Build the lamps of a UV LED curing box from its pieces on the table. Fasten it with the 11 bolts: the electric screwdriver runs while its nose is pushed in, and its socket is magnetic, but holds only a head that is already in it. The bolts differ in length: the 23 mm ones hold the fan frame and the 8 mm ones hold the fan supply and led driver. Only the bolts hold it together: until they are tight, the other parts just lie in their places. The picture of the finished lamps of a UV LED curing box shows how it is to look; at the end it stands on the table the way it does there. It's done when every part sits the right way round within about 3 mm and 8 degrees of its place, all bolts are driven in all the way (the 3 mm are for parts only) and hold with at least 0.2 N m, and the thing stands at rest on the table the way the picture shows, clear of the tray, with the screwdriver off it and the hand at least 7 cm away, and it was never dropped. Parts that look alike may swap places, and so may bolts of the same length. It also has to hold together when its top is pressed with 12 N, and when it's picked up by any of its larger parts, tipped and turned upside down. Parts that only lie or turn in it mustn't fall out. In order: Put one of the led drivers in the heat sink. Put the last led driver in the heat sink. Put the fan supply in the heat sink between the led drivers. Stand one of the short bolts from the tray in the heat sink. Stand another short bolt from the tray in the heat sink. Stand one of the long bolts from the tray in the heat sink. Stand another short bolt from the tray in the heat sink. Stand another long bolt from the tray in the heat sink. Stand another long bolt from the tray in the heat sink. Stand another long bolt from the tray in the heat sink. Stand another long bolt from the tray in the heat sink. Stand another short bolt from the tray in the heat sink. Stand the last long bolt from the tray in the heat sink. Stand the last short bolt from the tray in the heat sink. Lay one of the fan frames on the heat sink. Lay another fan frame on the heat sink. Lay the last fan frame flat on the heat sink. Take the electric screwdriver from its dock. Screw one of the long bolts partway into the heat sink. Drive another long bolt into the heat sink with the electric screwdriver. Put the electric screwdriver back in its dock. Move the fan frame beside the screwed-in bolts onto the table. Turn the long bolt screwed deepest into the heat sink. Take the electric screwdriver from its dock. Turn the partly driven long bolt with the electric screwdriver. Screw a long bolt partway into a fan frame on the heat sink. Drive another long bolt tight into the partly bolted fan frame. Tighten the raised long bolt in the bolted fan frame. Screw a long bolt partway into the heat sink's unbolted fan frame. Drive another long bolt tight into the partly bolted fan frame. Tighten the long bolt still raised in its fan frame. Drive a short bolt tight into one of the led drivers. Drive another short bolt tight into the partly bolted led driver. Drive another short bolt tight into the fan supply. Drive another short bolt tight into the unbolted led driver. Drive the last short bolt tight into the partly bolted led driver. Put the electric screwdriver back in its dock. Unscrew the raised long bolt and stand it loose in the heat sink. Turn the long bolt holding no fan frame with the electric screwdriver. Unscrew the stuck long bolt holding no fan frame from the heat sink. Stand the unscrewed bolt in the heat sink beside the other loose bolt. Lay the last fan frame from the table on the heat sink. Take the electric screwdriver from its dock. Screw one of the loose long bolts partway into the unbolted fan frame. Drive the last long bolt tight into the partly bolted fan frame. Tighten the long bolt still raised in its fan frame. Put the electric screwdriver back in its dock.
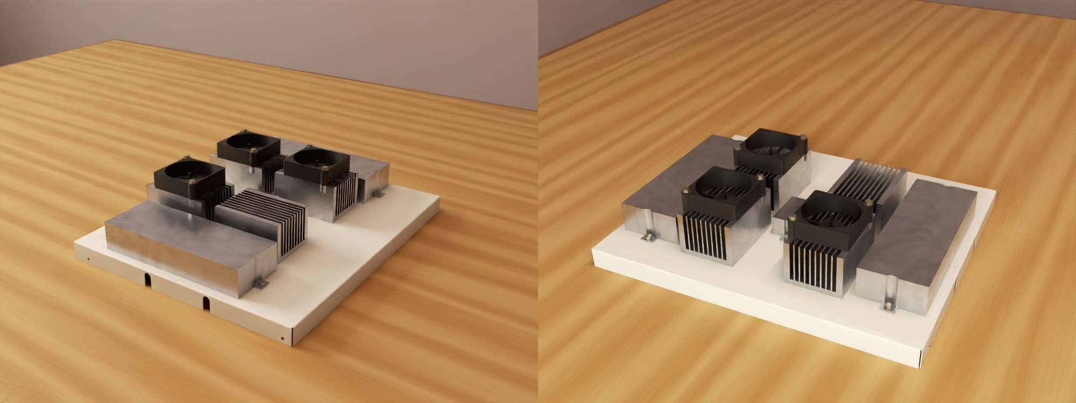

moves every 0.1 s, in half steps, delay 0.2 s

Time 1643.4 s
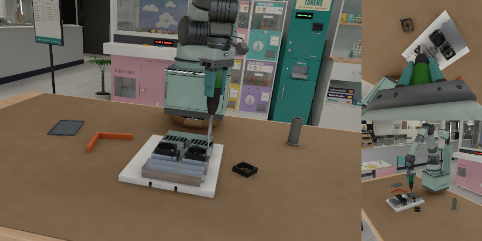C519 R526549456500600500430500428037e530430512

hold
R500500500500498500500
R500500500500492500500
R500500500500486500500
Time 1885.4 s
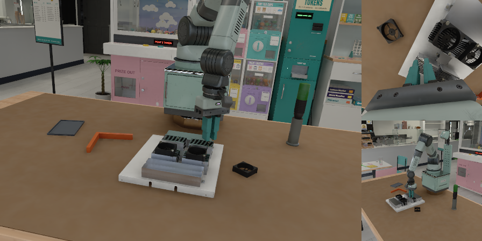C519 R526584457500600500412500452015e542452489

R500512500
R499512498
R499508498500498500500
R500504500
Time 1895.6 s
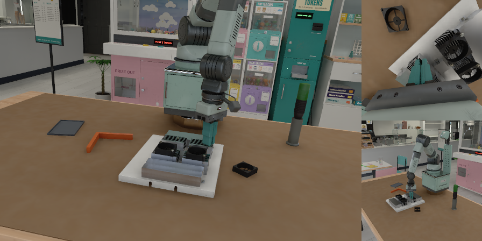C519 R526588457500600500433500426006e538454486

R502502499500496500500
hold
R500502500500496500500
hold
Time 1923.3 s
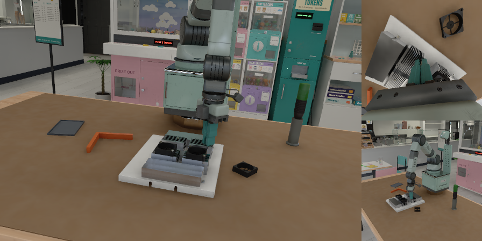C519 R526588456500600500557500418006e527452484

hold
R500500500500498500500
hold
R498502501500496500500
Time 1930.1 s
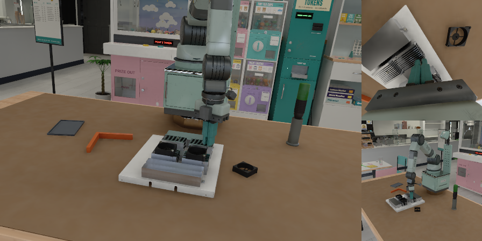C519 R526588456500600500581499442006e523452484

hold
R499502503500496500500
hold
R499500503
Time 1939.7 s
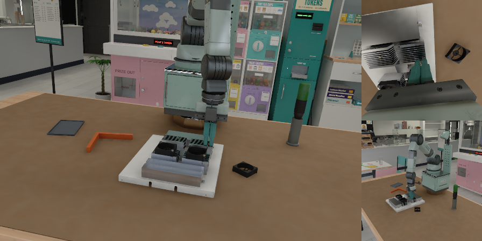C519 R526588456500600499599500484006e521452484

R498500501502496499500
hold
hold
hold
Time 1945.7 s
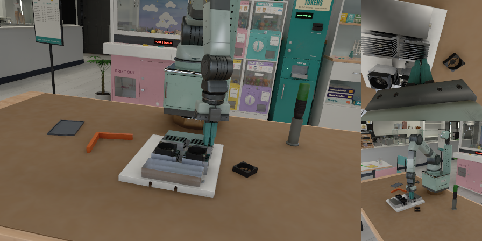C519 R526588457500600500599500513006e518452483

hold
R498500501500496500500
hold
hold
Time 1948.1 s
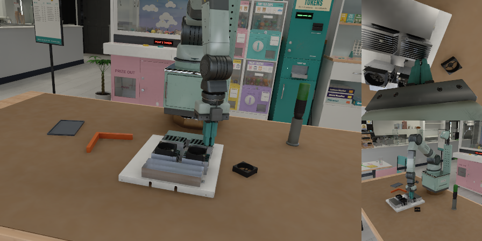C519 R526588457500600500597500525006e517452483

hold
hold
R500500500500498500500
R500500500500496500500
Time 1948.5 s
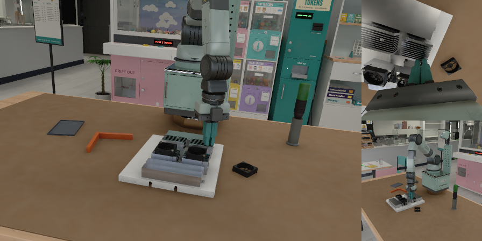C519 R526588457500600500596500527006e517452483

hold
hold
hold
hold
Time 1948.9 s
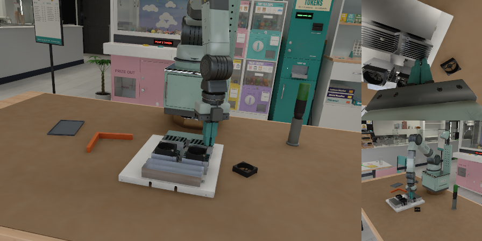C519 R526588457500600500596500529006e517452483

hold
hold
hold
hold
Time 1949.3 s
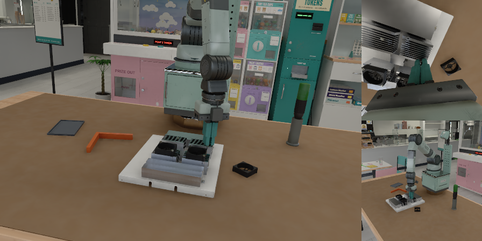C519 R526588457500600500596500529006e517452483

R498500501500498500500
R498500501500496500500
hold
hold
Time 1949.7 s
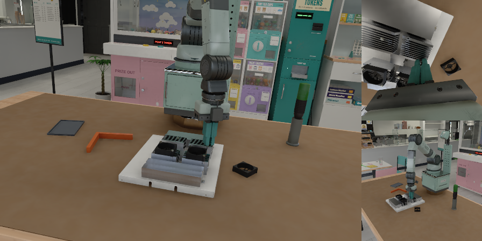C519 R526588457500600500596500530006e516452483

R498500501501498502500
R500500500501496502500
R500500500500496500500
R500500500500496500500
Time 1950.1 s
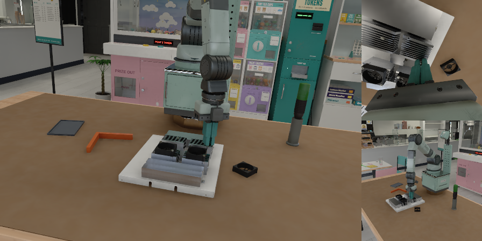C519 R526588457500600500595500531006e517452483

hold
R500502500500498500500
R500502500500496500500
hold
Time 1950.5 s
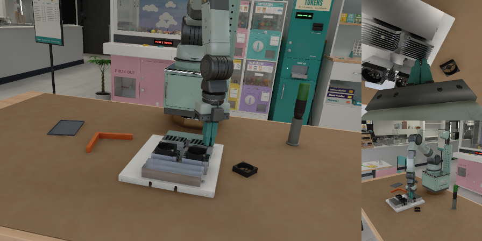C519 R526588457500600500594500533006e516452483

R498500501500496500500
hold
R498500501500498500500
R498500501500496500500
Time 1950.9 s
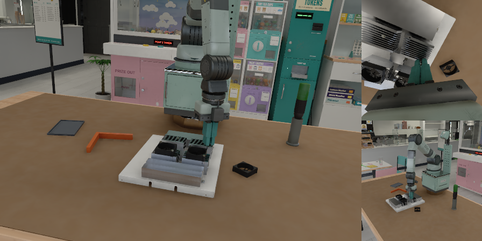C519 R526588457500600500593500536006e516452483

hold
hold
R498500501498498501500
R498500501498496501500
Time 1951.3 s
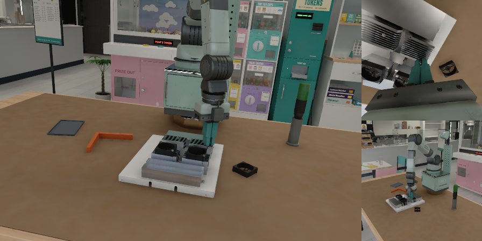C519 R526588457500600500593500537006e516452483

R500500500500496500500
hold
R498500501500498500500
R498500501500496500500
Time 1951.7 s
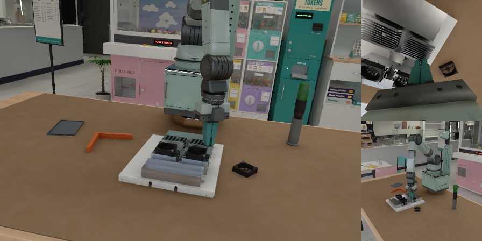C519 R526588457500600500592500539006e516452483

hold
R497500499501496502500
hold
R498500501500498500500
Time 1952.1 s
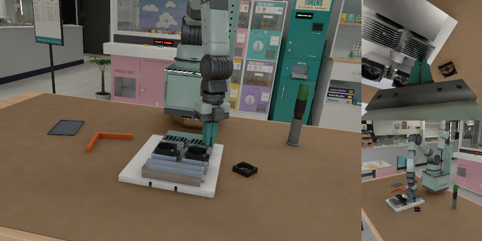C519 R526588457500600500591500541006e516452483

R498500501500498500500
R498500501500496500500
hold
R498500501500498500500
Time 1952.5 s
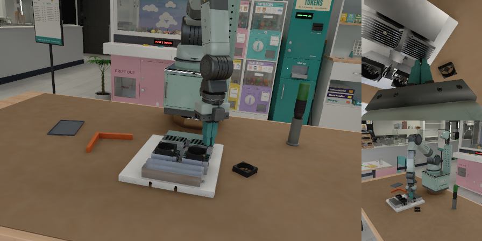C519 R526588457500600500590500543006e516452483

R498498501501498502500
R498500501501496502500
hold
R497500499500498500500
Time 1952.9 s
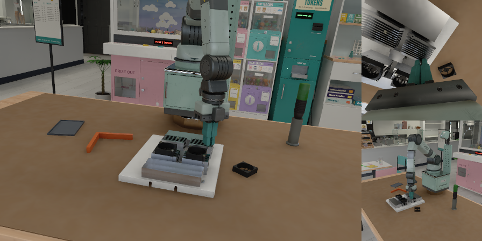C519 R526588457500600500589500545006e516452483

R497500499500498500500
R497500499500496500500
hold
R497500499500498500500
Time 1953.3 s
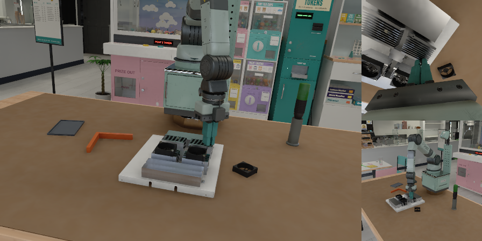C519 R526588457500600500588500547006e515453483

R497500499500498500500
R497500499500496500500
R498500501
R498500501499496503500
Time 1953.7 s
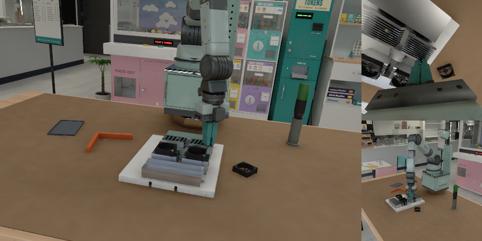C519 R526588457500600500587499549006e515453483

hold
R498500501500498500500
R498500501502498499500
R498500501500496500500
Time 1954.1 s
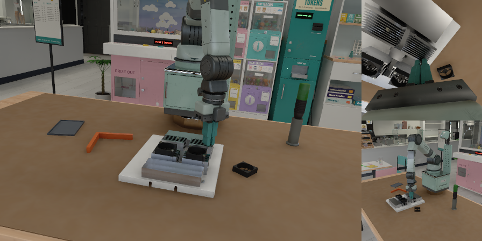C519 R526588457500600500586500551006e515452483

hold
R498500501501498502500
R498500501501498502500
R498500501500496500500
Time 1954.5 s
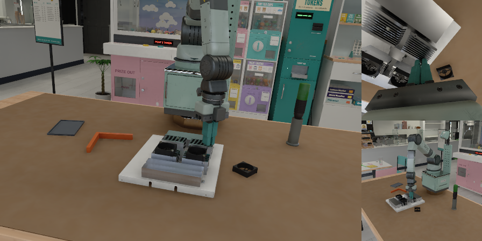C519 R526588457500600500585500552006e515452483

hold
R500500500500496500500
hold
hold
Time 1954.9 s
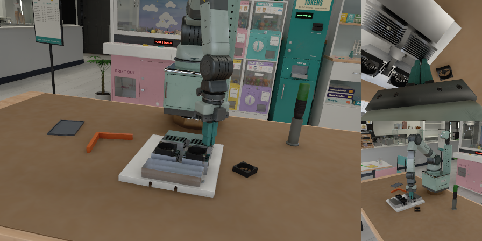C519 R526588457500600500584500554006e515452483

R499500498500496500500
hold
hold
R499502498501498502500
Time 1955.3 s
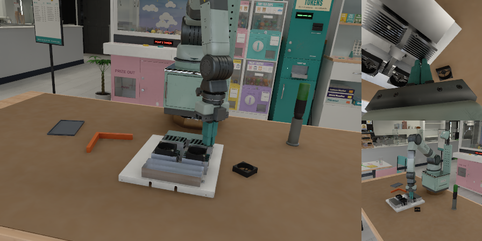C519 R526588457500600500583500556006e515453483

R499502498501496502500
R499502498500496500500
hold
R499500498500498500500
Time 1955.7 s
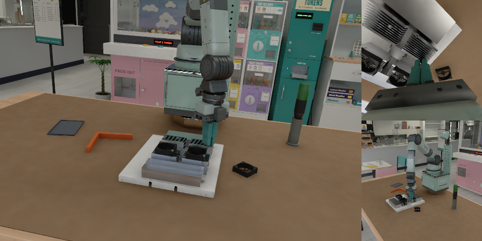C519 R526588457500600500582500558006e514453483

R500500500500496500500
hold
R500500500500496500500
hold
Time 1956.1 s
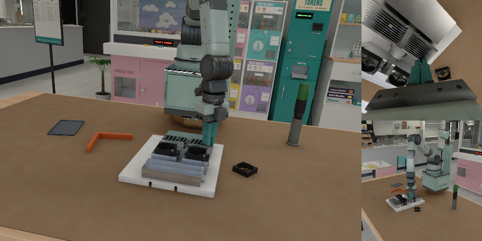C519 R526588457500600500580500559006e514453483

R498500501500496500500
hold
R497500499500496500500
hold
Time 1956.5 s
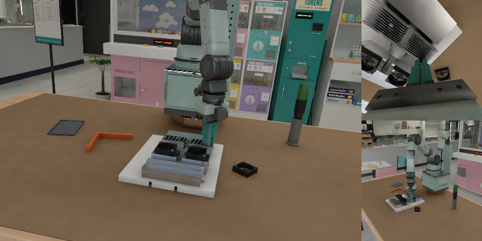C519 R526588457500600500579500561006e514453483

R499500498
R499500498498498501500
R499500498498496501500
R500500500500496500500
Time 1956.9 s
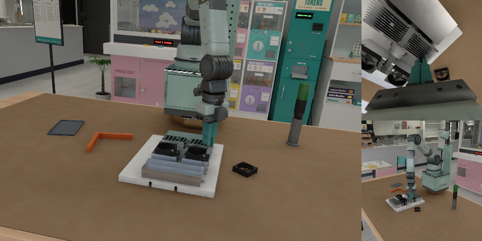C519 R526588457500600500578500562006e514453483

hold
R498500501500498500500
R497500499500496500500
hold
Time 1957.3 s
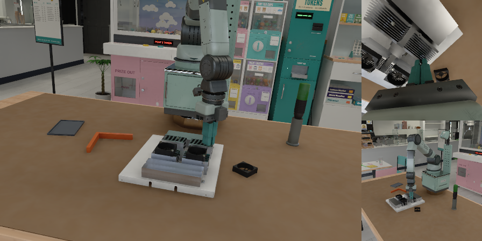C519 R526588457500600500577500564006e514453483

hold
hold
hold
hold
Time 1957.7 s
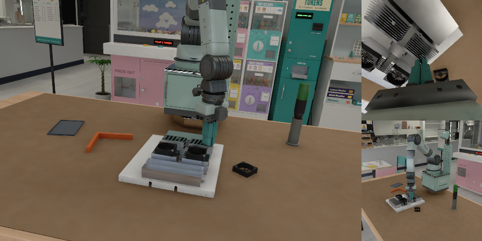C519 R526588457500600500576500565006e513453483

hold
R499500498498500501515
R499500498498500501508
hold
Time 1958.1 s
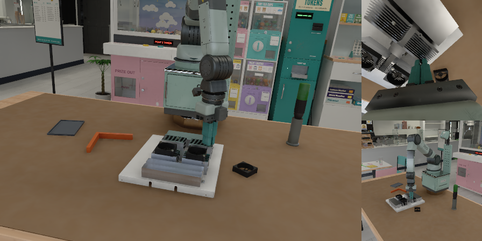C519 R526588457500600500576500565006e513453483

R500500500
hold
hold
R500496500
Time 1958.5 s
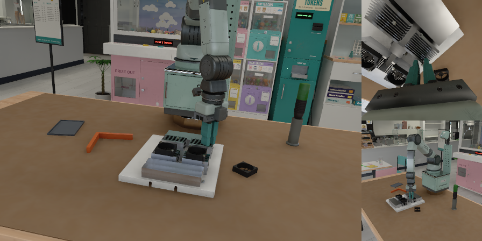C519 R526588457500600500576500565014e514453483

R500484500
R500470500
R502464499
R501464502
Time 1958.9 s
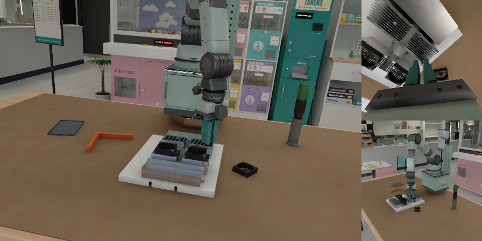C519 R526585456500600499576500565014e513450485

R501464502
R498464501
R501466497
R499472498e482486517
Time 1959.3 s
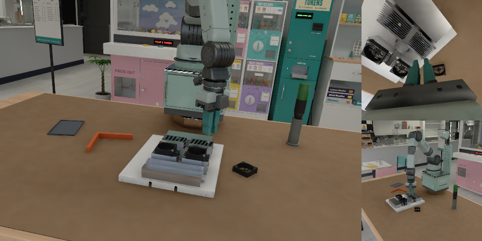C519 R526577457500600499576500565014e511445490

R499484498
hold
hold
hold
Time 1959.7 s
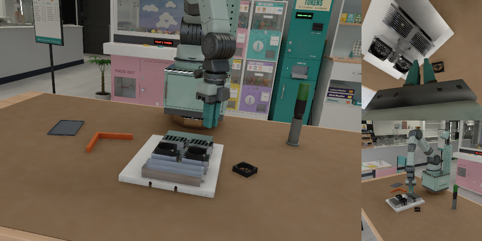C519 R526573456500600500576500565014e508443492

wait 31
R500500500500508500500
R500502500502520499500
R501506502500536500500
R499510503500554500500
R501510502500570500500
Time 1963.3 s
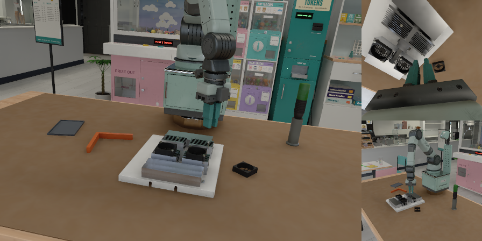C519 R526574456500600500582500558014e510443492

R499512498500586500500
R502514499500598500500
R500514500500602500500
R501514502500600500500
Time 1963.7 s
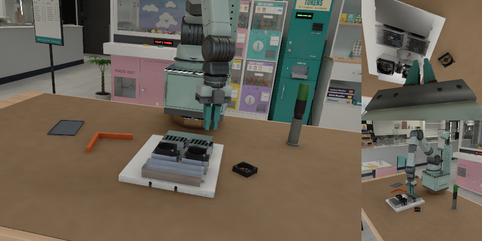C519 R526576456500600500600500508014e516444491

R500514500500602500500
R500514500500600500500
R500512500500602500500
R500512500500592500500
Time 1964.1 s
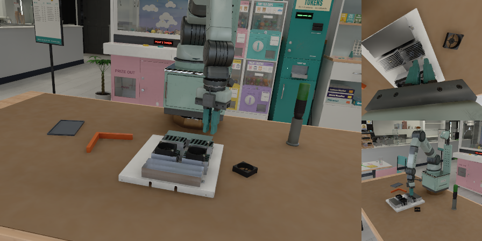C519 R526579457500600500580500440014e523446490

R500512500500578500500
R500510500500564500500
R500506500500548500500
R500504500500528500500
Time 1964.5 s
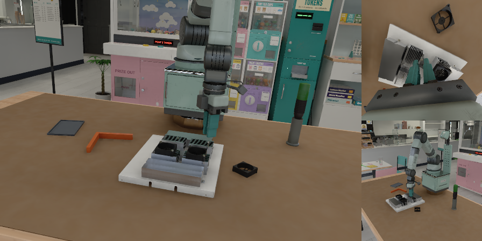C519 R526581457500600500529500404014e529448489

R500502500500512500500
hold
hold
hold
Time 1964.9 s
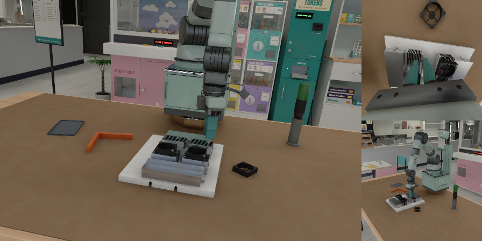C519 R526582457500600500511500401014e530448489

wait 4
R500500500500500500504
R500490500
R500476500
R500482500
R501508502500500500497
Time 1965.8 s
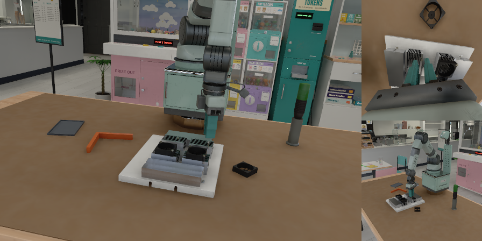C519 R526580457500600500511500401018e530447490

R501522502
R500518500
R499508498
R500506500
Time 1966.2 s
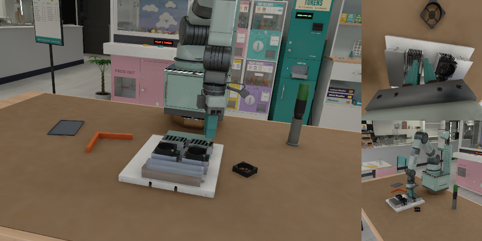C519 R526582457500600500511500401015e530448489

R500506500
R500508500
hold
hold
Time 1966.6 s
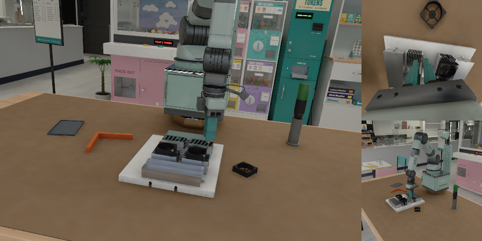C519 R526583457500600500511500401015e530449488

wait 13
R500502500
R500506500
R500510500
R500512500
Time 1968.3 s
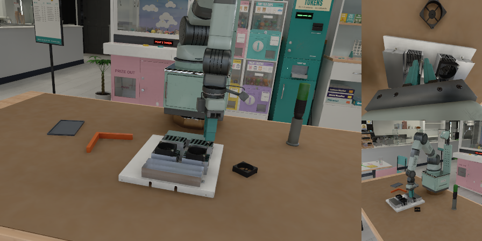C519 R526584457500600500511500401015e530450487

R500514500
R500514500
R500512500
hold
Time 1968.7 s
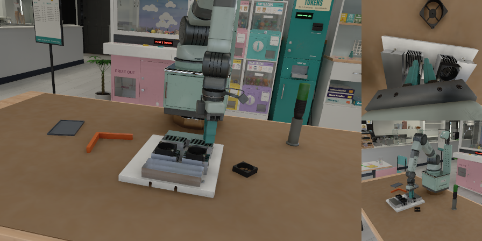C519 R526587457500600500511500401015e529452485

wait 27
R500500500500500500485
hold
hold
hold
